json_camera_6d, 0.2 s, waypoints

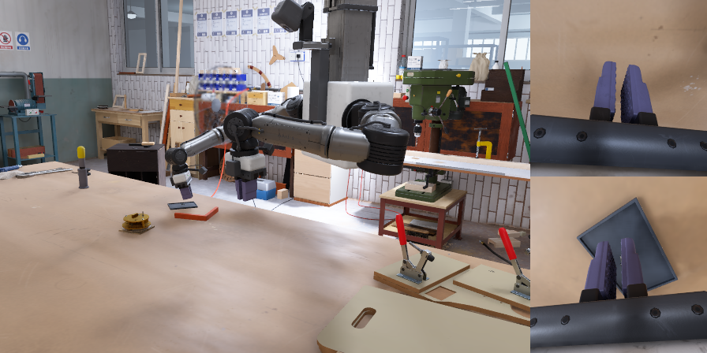R -327 80 1950, 23 95 23, -4 24 -97, 10. L -45 44 1145, 5 96 27, 69 17 -70, 10. Base. Camera 557, 1 -98 -22
{"right": {"position": [-0.327, 0.080, 1.950], "rotation": [0.972, -0.217, -0.095, -0.040, 0.243, -0.969], "gripper": 0.010}, "left": {"position": [-0.045, 0.044, 1.145], "rotation": [0.722, -0.220, 0.656, 0.690, 0.166, -0.704], "gripper": 0.010}, "base": [0.000, 0.000, 0.000]}

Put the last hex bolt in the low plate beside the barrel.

{"right": {"position": [-0.328, 0.082, 1.951], "rotation": [0.990, -0.076, -0.115, -0.095, 0.229, -0.969], "gripper": 0.013}, "left": {"position": [-0.045, 0.044, 1.145], "rotation": [0.722, -0.220, 0.656, 0.690, 0.166, -0.704], "gripper": 0.010}, "base": [0.000, 0.000, 0.000]}
